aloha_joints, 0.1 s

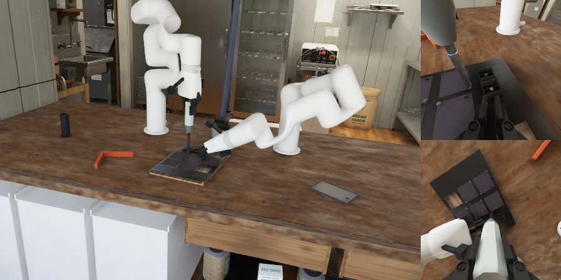R joints 41 -18 3 137 1 61 77, 326 -67 222, 1 1 -100, -55 -83 -1, 34. L joints 129 -66 -113 149 -16 16 -91, 309 2 42, -34 -77 -54, -91 41 0, 12. Camera 1652 373 604, -91 -24 -35, -27 96 5
[2.255, -1.159, -1.976, 2.599, -0.272, 0.272, -1.597, 0.13, 0.717, -0.321, 0.060, 2.388, 0.018, 1.062, 1.348, 0.38]

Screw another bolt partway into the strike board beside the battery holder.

[2.263, -1.159, -1.984, 2.597, -0.272, 0.266, -1.596, 0.13, 0.716, -0.320, 0.060, 2.387, 0.018, 1.061, 1.347, 0.00]
